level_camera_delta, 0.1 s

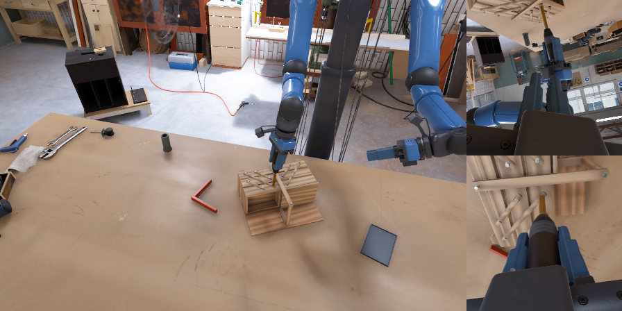R 147 695 740, -13 99 -5, 33 0 -94, 33. L 428 589 656, -84 47 28, -48 -40 -78, 10. Base. Camera 948, -1 67 75, 100 1 0

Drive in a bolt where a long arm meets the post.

R500504500500500500467 L499501499500500500501 B500500500
